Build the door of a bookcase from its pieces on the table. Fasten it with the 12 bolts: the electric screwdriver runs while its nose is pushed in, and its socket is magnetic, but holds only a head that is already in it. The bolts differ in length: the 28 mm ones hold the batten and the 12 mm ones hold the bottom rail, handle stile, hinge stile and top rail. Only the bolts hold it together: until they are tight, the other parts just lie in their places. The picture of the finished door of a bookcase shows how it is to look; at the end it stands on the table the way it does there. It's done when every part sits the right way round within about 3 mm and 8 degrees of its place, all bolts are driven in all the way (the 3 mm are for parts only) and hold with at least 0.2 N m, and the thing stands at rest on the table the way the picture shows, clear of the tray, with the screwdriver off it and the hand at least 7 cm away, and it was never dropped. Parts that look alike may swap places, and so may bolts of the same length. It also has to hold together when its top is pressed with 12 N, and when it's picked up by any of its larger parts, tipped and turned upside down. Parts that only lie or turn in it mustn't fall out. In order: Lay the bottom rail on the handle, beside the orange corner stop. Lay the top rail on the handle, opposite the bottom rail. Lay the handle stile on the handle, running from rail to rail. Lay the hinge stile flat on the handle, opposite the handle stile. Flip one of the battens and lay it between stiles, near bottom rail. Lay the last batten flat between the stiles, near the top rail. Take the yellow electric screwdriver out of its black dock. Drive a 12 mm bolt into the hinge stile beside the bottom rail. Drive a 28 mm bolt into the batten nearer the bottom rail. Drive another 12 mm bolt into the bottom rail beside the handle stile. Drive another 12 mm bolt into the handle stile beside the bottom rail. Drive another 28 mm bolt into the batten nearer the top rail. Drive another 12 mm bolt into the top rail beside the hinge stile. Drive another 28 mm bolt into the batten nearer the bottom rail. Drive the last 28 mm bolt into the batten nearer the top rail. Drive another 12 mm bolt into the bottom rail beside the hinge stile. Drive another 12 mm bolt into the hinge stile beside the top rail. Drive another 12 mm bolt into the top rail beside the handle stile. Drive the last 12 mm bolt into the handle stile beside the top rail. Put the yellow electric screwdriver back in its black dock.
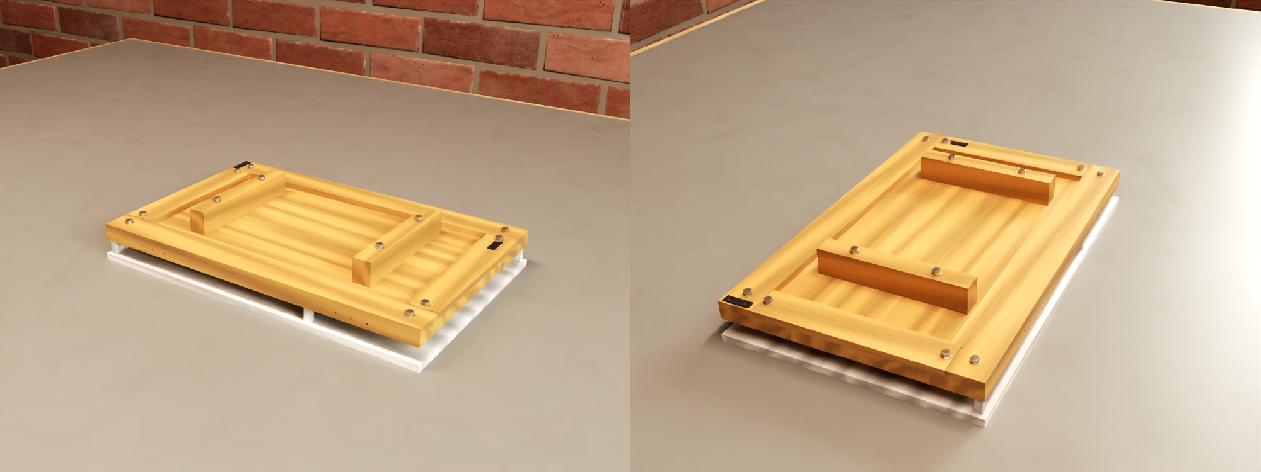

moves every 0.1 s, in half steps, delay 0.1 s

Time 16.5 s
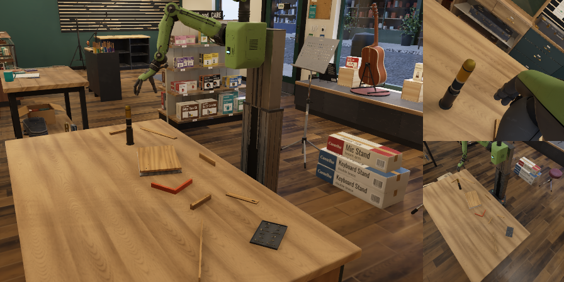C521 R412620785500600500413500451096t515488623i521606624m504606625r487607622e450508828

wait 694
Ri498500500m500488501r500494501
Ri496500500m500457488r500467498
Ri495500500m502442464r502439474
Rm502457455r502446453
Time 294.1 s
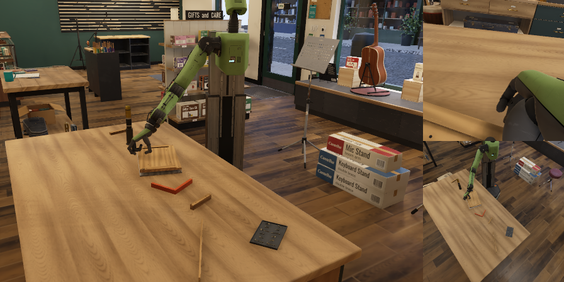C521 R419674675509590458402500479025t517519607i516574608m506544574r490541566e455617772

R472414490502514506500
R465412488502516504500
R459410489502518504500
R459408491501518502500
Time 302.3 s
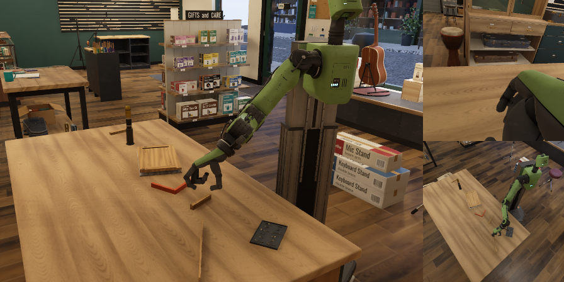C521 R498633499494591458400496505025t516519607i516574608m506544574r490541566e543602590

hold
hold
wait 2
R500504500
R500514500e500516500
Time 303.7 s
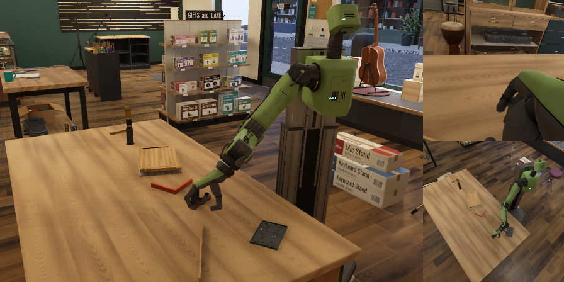C521 R498652499495590457400496504025t516519607i516574608m506544574r490541566e544618591

R499550498e495580493
R499538498e495570493
R499524498e495556493
Re495540493
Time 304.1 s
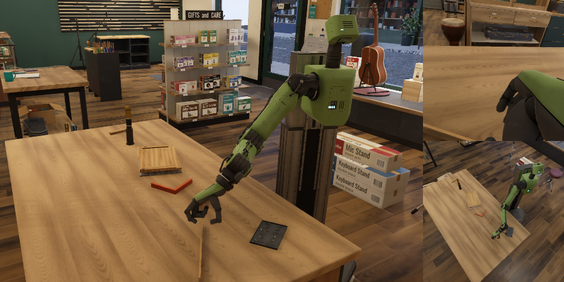C521 R498663499495590457400496504025t516519607i516574608m506544574r490541566e544629591

hold
hold
hold
hold
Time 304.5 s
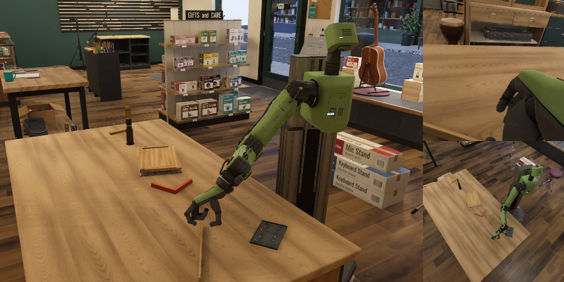C521 R498664499494591458400496505025t516519607i516574608m506544574r490541566e544633590

hold
hold
hold
hold
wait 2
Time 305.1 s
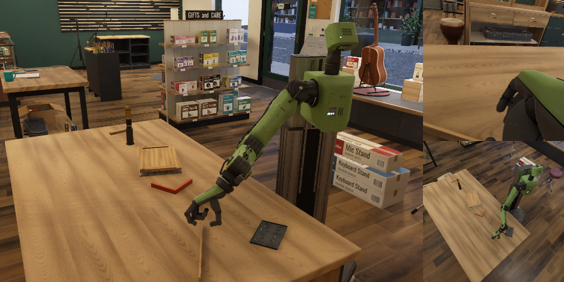C521 R498665499494591458400496505025t516519607i516574608m506544574r490541566e544633590

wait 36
R500506500
R501520497
R502536495499498498500
R502550495498498496500
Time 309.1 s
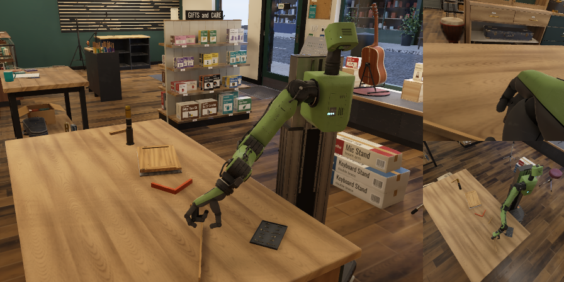C521 R498667499495590458400497504025t516519607i516574608m506544574r490541566e544634590

R503556497498498496500
R503558497498498496500
R504554498498498496500
R502546499498498496500
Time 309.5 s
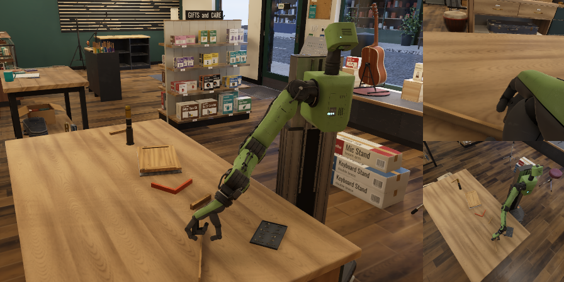C521 R499679498499590457400500502025t516519607i516574608m506544574r490541566e546636590

R500536500
R500524500
R504518500499500498500
R509518501
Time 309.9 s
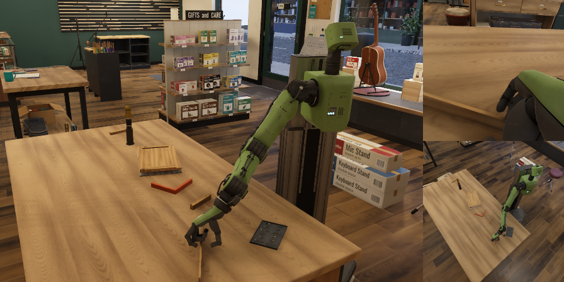C521 R499684498500590456400501501025t516519607i516574608m506544574r490541565e548636589

R513518499r501499502
R513520501499500498500
R513520499
R513518499499500498500r500500503
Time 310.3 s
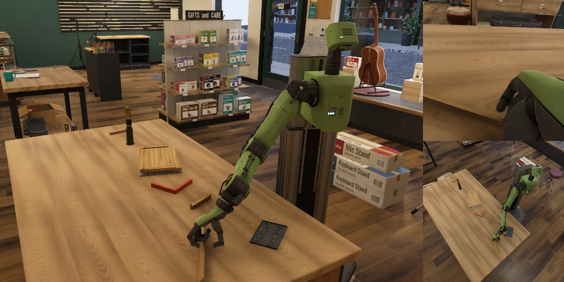C521 R501685498501590457400502501025t517519607i516574608m506544574r490539566e548637589

R511500495r500501500
R513496499
hold
R497500499
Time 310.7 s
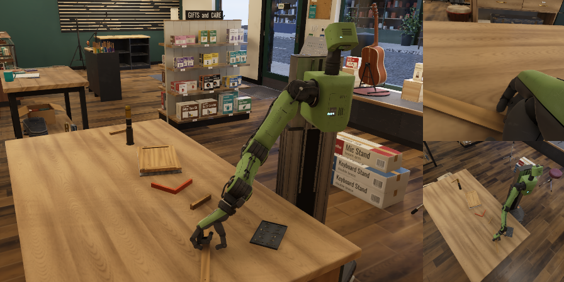C521 R504686498502590456400502501025t517519607i516574608m506544574r490540566e549639590

R489500500
R485500500
R485500500
hold
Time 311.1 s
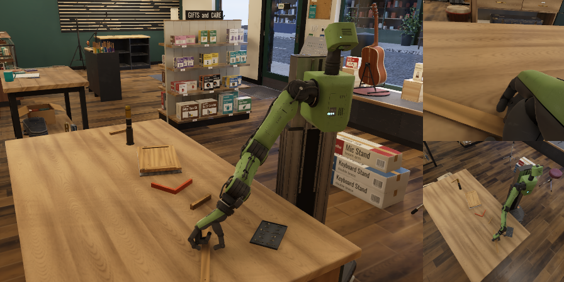C521 R501686497502590456400502501025t517519607i516574608m506544574r490540566e549638590

R496500502
hold
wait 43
R503506501
R505512502
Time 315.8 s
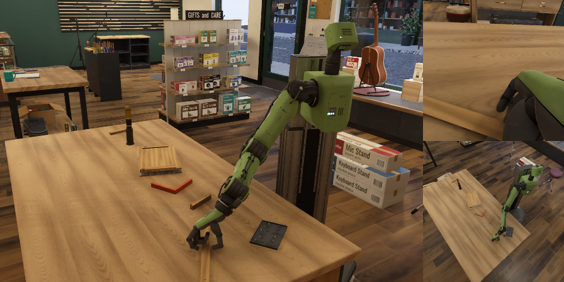C521 R500686498501590456400502501025t517519607i516574608m506544574r490540566e548637589

R505512502
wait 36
Ri500501501
hold
hold
hold
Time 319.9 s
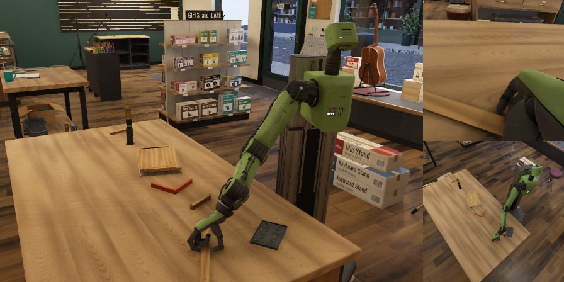C521 R501688498502590456400502501025t517519607i516575608m506544574r490540566e549638590

hold
Ri500500499
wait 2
R500500500
Rt500504500i500496501
hold
Ri500495501
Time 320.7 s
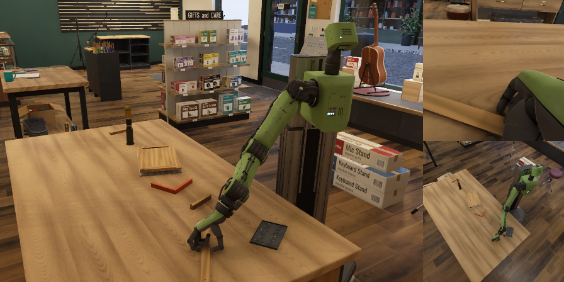C521 R501688498502590456400502501022t517521607i517573608m506544574r490540566e549638590

Ri500495500
Rt501503500i501495500
Ri501495500
Rt501503500i501495500
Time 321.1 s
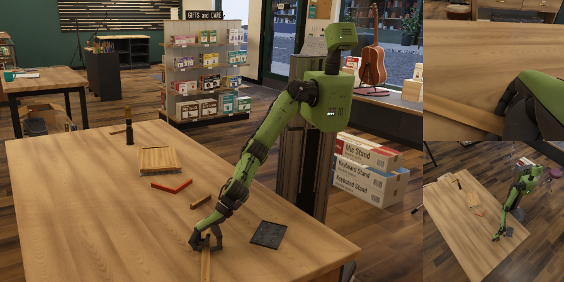C521 R501688498502590456400502501016t517524607i517567608m506544574r490540566e549638590

Rt500503500i500495500
Rt500503500i500499500
Rt499500499i500498499
Rt500503498i501496497m500500498r500500498
Ri501495497m500500497r500500497
Rt500505498i501494497m500500497
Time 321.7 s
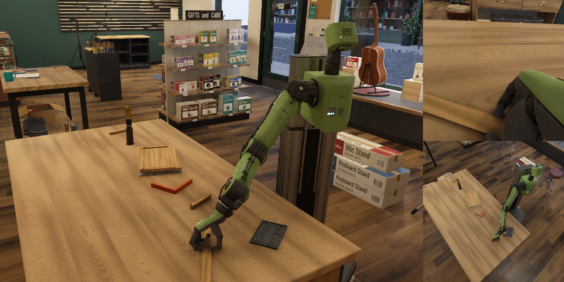C521 R501688498502590456400502501012t517527607i518564608m506544573r490540565e549638590

Rt500505498i501492497m500500497r500500497
Rm500500497r500500497
Rm500500497
Rm500500497r500500497
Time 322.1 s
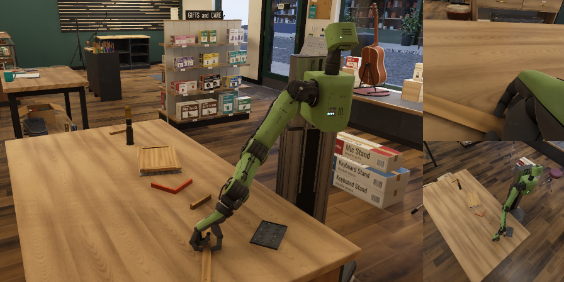C521 R501688498502590456400502501012t517527607i518564608m506544569r490541561e549638590

Rm500500497
Rm500500497r500501497
Rm500500497
Rm500500497r499501498
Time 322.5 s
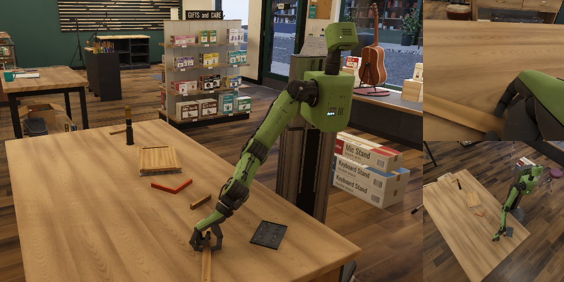C521 R501688498502590456400502501012t517527607i517564608m506544565r490541558e549638590

Rm500501498r499501498
hold
Rr500501499
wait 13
R500500500
R500498500
R500496500
R500492500
